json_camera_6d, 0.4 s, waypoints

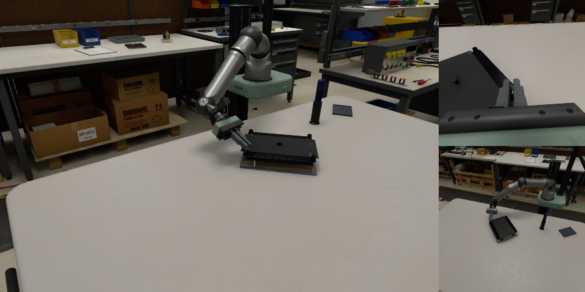R 93 -4 1088, 65 66 -38, -70 31 -64, 6. Base. Camera 576, 1 -89 -46
{"arm": {"position": [0.093, -0.004, 1.088], "rotation": [0.303, -0.686, -0.662, -0.697, 0.314, -0.645], "gripper": 0.006}, "base": [0.000, 0.000, 0.000]}

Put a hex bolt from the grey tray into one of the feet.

{"arm": {"position": [0.094, -0.001, 1.090], "rotation": [0.303, -0.686, -0.662, -0.698, 0.313, -0.644], "gripper": 0.000}, "base": [0.000, 0.000, 0.000]}
